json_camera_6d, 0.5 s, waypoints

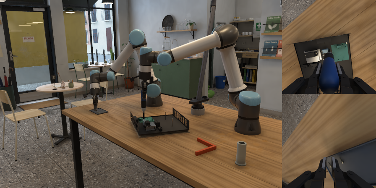R -357 105 1920, 6 98 -21, -5 21 98, 12. L 21 4 1568, -4 97 22, -3 -23 97, 32. Camera 567, -3 -97 -22
{"right": {"position": [-0.357, 0.105, 1.920], "rotation": [-0.997, 0.046, -0.059, -0.048, 0.214, 0.976], "gripper": 0.012}, "left": {"position": [0.021, 0.004, 1.568], "rotation": [-0.999, -0.028, -0.037, -0.030, -0.225, 0.974], "gripper": 0.032}}

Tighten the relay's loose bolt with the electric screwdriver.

{"right": {"position": [-0.358, 0.105, 1.921], "rotation": [-0.997, 0.046, -0.058, -0.047, 0.214, 0.976], "gripper": 0.012}, "left": {"position": [0.021, 0.007, 1.568], "rotation": [-0.999, -0.030, -0.037, -0.029, -0.225, 0.974], "gripper": 0.000}}
